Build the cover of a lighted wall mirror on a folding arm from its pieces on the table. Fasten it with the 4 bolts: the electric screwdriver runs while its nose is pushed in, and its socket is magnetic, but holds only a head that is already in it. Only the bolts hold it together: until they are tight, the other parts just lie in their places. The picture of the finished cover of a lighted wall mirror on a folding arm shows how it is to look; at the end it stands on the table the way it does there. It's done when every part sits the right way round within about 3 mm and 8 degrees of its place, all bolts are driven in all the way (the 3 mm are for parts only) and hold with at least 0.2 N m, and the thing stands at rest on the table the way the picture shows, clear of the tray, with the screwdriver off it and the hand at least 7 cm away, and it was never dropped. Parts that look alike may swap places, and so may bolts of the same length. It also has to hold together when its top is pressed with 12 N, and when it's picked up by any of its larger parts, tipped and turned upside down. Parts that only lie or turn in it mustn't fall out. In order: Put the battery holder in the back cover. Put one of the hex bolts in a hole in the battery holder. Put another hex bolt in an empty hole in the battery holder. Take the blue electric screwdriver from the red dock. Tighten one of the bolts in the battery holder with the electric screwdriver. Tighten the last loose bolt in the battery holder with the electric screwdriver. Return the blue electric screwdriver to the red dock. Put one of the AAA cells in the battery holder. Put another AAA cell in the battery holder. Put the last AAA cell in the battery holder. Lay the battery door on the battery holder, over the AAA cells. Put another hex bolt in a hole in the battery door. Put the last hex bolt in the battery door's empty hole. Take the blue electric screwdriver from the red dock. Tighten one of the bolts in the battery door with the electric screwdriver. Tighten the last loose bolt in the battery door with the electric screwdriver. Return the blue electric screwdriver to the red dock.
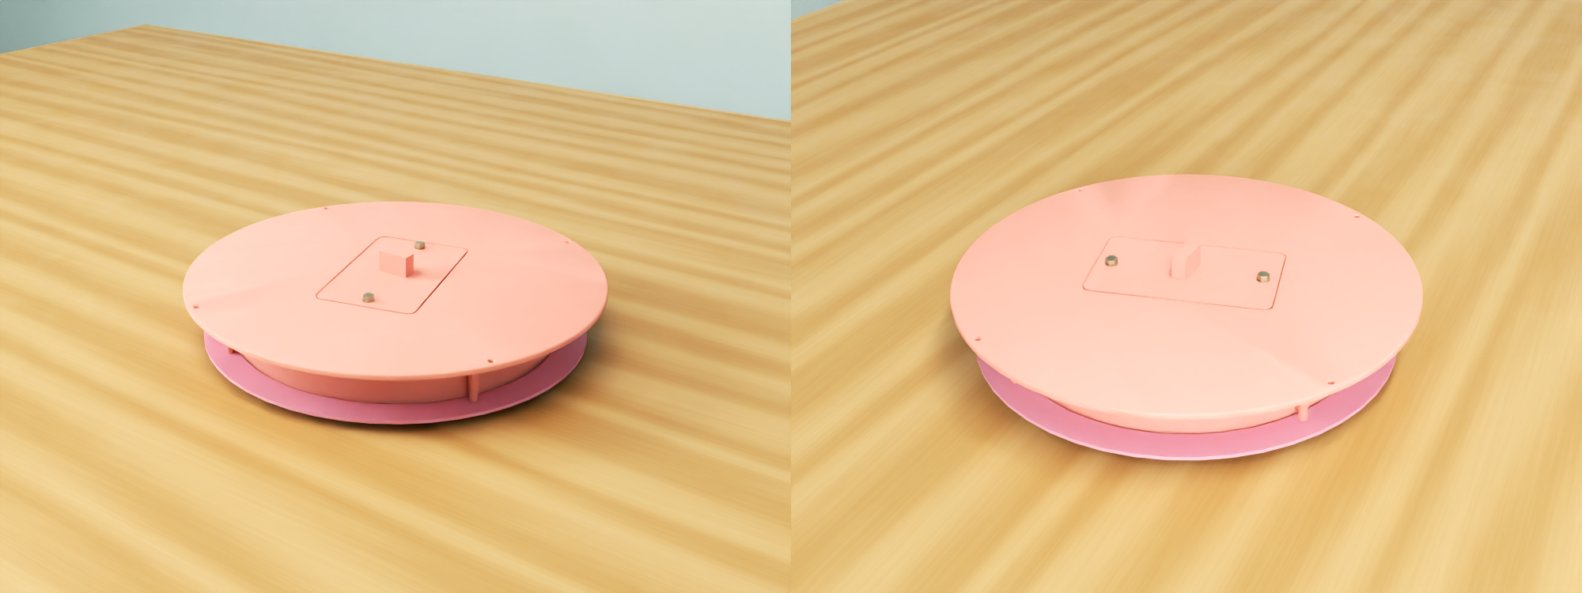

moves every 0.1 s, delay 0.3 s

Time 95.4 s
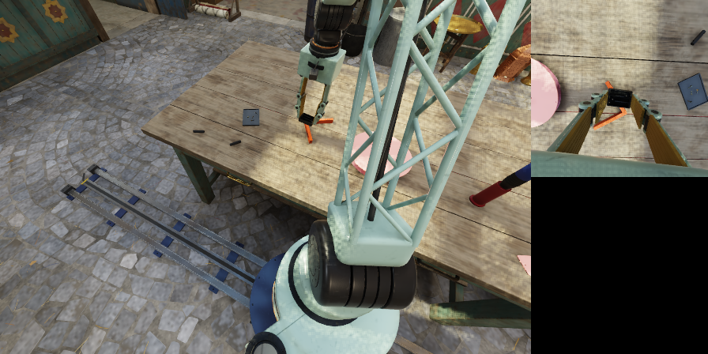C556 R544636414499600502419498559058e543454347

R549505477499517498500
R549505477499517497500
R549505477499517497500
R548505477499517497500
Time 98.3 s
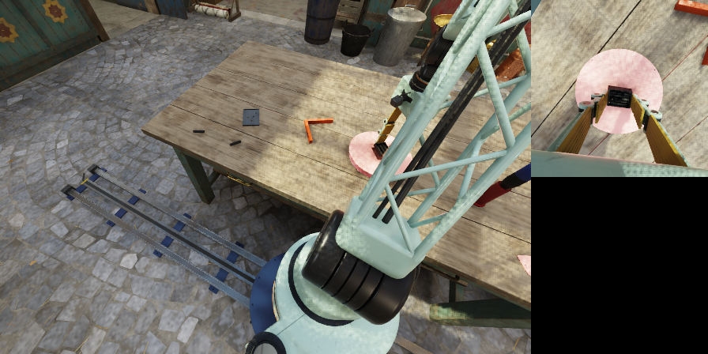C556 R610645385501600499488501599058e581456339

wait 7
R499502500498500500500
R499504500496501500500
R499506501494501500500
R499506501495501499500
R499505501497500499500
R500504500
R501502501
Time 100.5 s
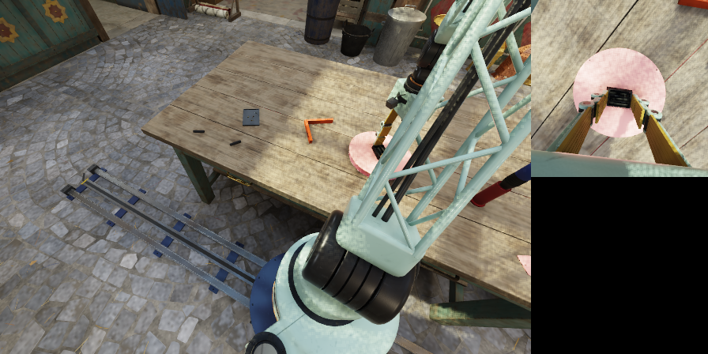C556 R610649386502600498489503599058e582458343

hold
R500500500501500500500
hold
hold
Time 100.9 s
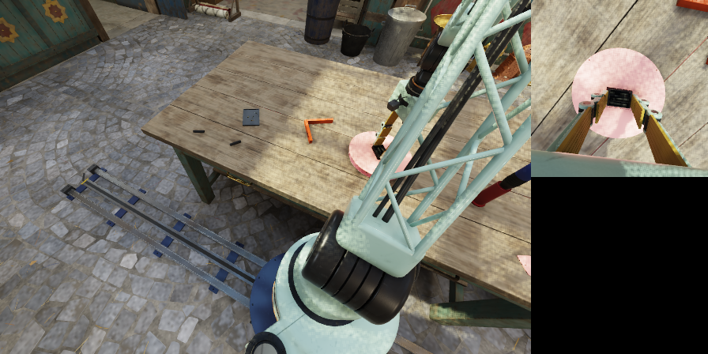C556 R610649386501600499489501599058e583458342

hold
hold
R500501500
hold
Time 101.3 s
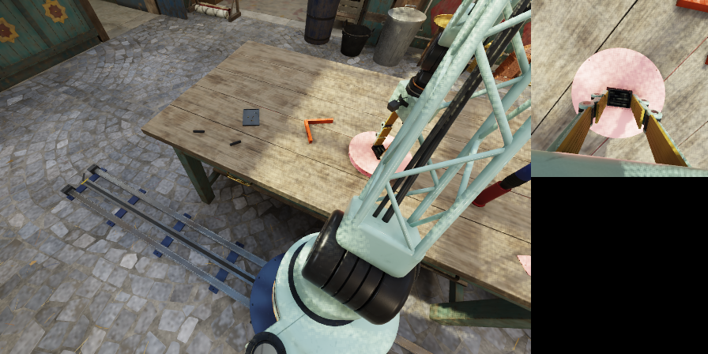C556 R610649386501600500489500599058e583458342

R500502500
R500502500500500500515
R500503500
R500502500500500500506
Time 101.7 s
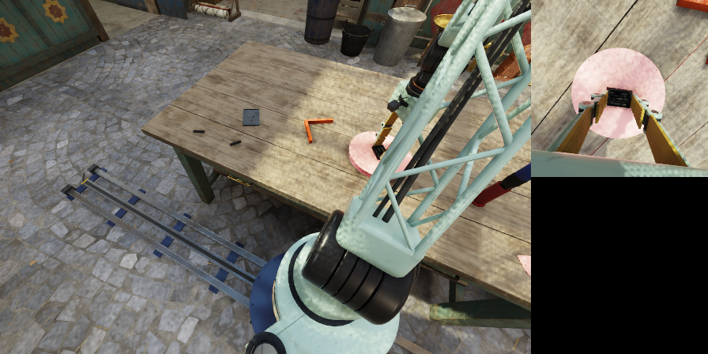C556 R610649386501600500489500599058e583458342

hold
hold
hold
hold
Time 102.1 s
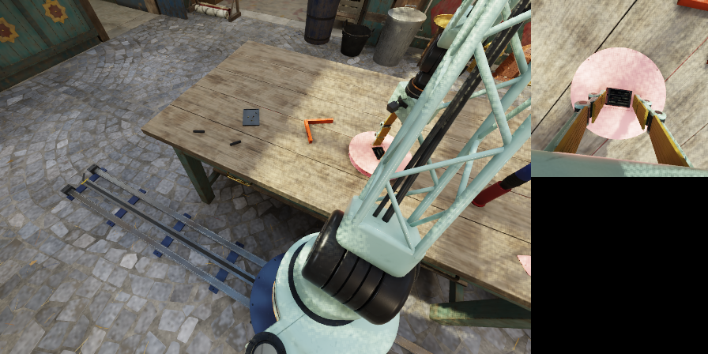C556 R610650386501600500489500599070e583459343

hold
hold
hold
hold
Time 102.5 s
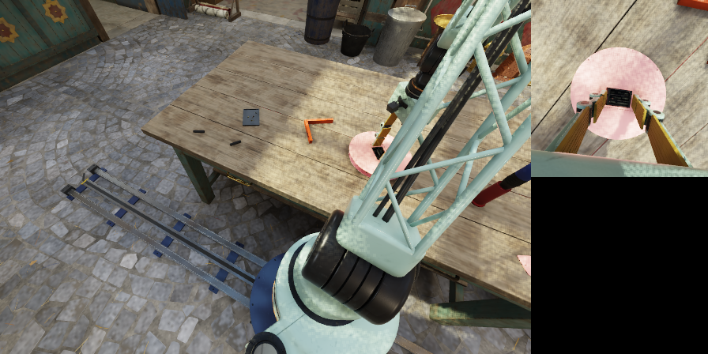C556 R610650386501600500489500599064e583459343

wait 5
R500499500
R500497499500500500486
R500496499
R500497499
hold
R500499500500500500484
R500500500
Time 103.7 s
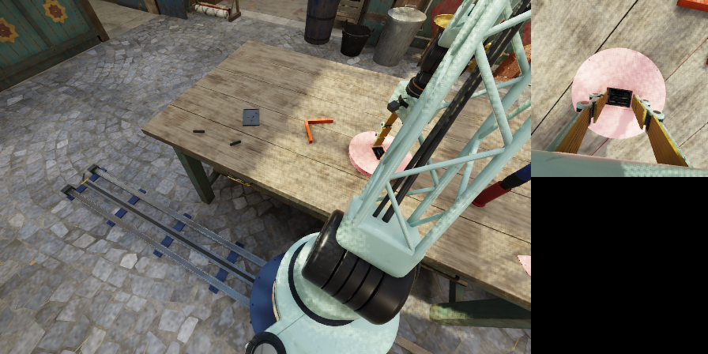C556 R610649385501600500489500599053e583458342

hold
hold
R500500500500500500497
R500502500
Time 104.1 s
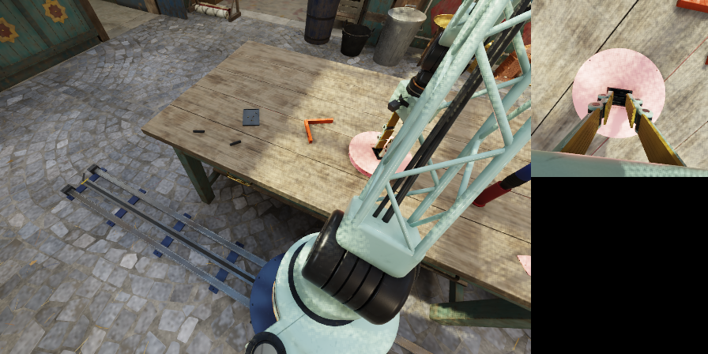C556 R610649385501600500489500599033e583458342

R500504500
R500505500
R500505500
hold
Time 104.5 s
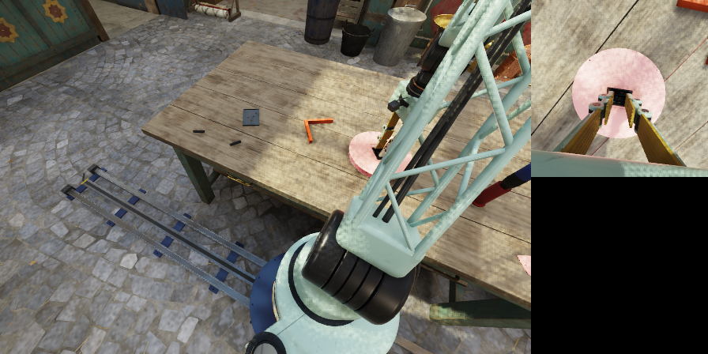C556 R610649385501600500489500599030e583458342

hold
R500501501
hold
hold
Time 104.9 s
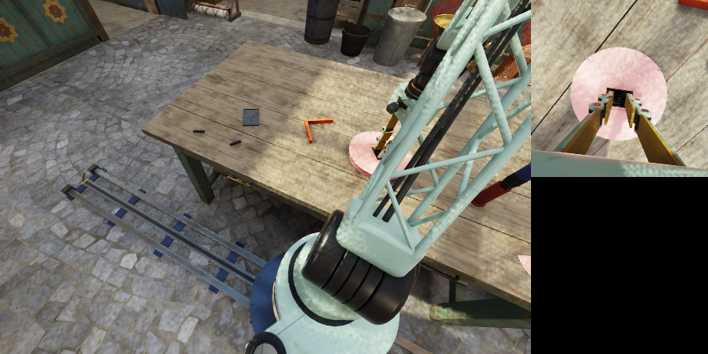C556 R610651385501600500489500599030e584459343

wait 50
R500499500
R500497501
R497493502500499500500
R492490505500497500500
R485487509500495500500
R478487514500493500500
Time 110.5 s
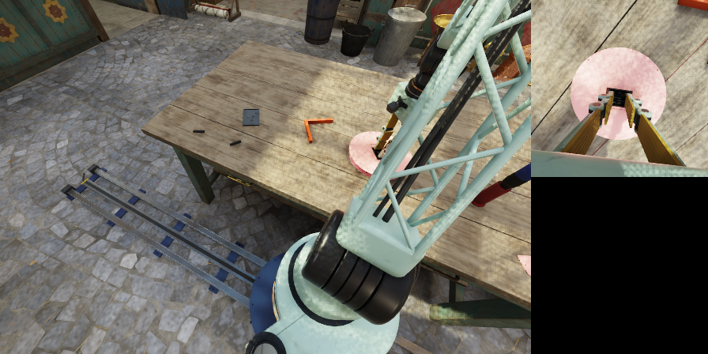C556 R609650386501600500489500599030e583458342

R469487519500490500500
R462488522500487501500
R458489524500486501500
R456489525500486501500
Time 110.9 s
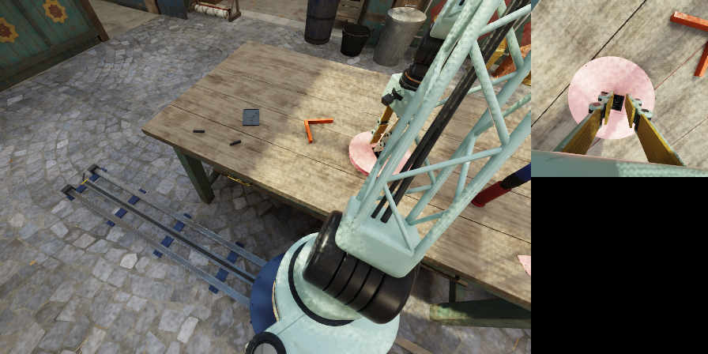C556 R601644391502600500479500598030e574455341

R455490527500486501500
R457492528500486502500
R456495527501485502500
R456497526501485502503
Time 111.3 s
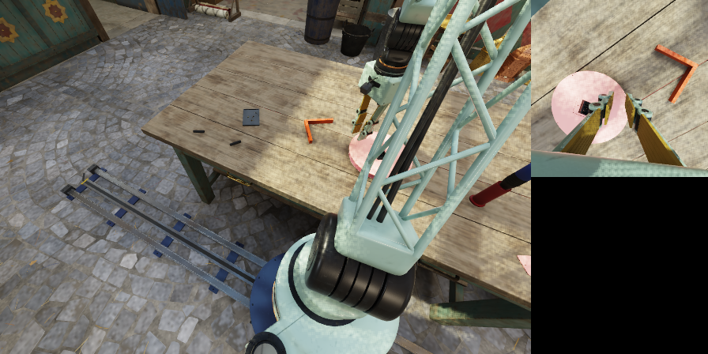C556 R581639403503600499457502590030e562454344

R457497525501486502503
R458498527501486503503
R457498528501486503496
R456499528501485502500
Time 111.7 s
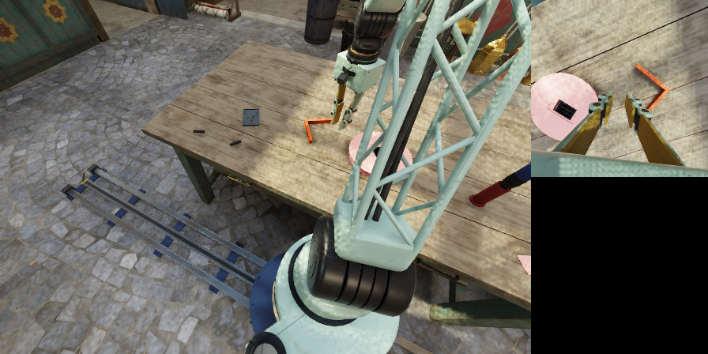C556 R565638412503600500441502581033e551455348

R456500528501485502500
R456502528501486502500
R458504528500486502500
R457504527501486502500
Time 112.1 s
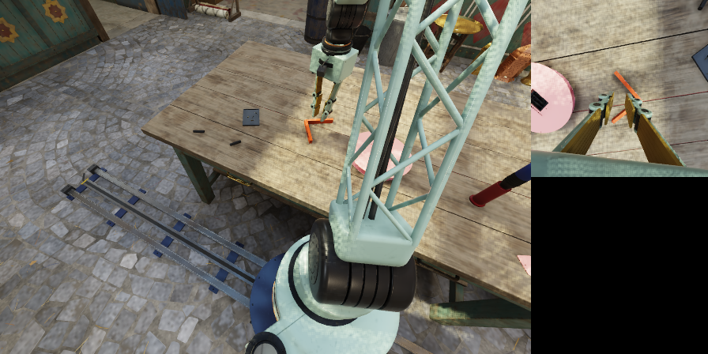C556 R547637423503600500425502567030e542457354

R457506528501486503500
R457506528501486503503
R456508528501485502503
R455508527501485502503
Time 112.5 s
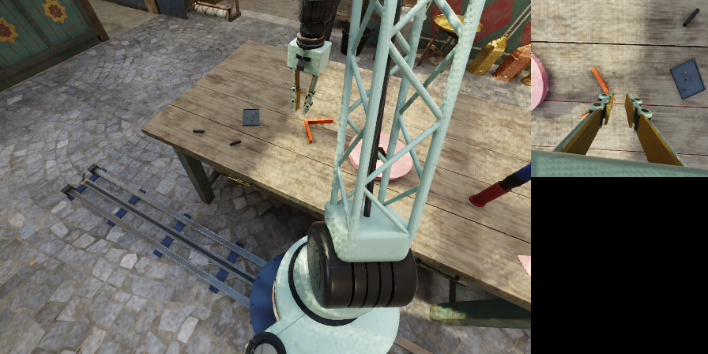C556 R529638434502600500414502550030e532462361

R456510527501486502503
R458512527501486502496
R457512526501486502500
R457511526502485502500
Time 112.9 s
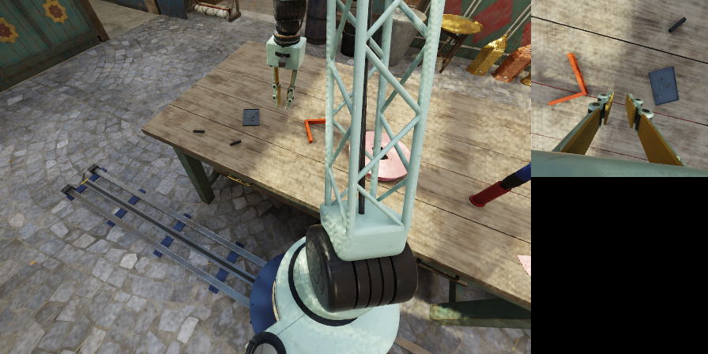C556 R511641445502600500405502531033e522469369

R459512526502486502500
R461513525502487501500
R467514522501489501500
R473512518501491502500
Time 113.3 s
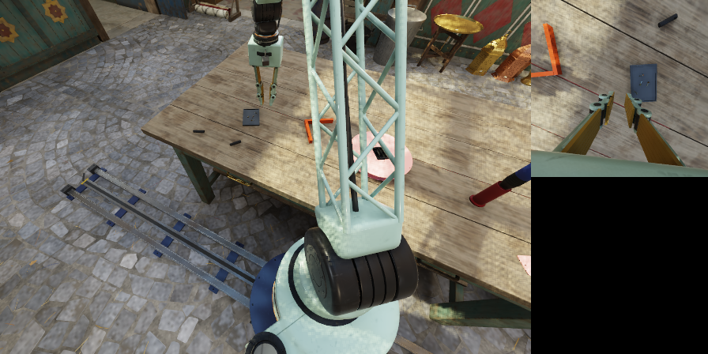C556 R492647457501600500400501509028e512477377

R481508513501493502500
R487505508502495502500
R494502503
hold
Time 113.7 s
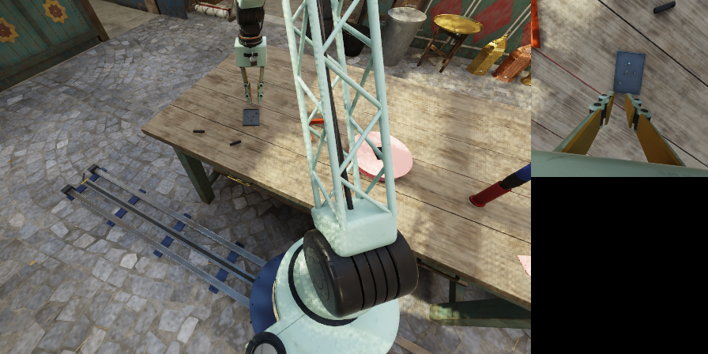C556 R482651463501600499400501497028e504484382

R500500500
hold
R500501500500500500500
hold
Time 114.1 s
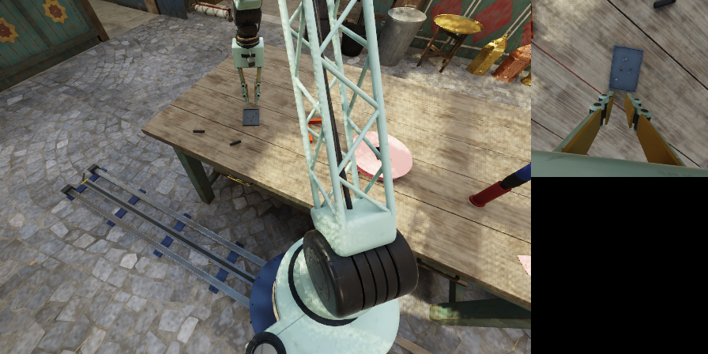C556 R480651464500600501400500495028e504484383

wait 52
R500499500500501500500
R500499498500503500500
R499499496499506500500
R499499493499511500500
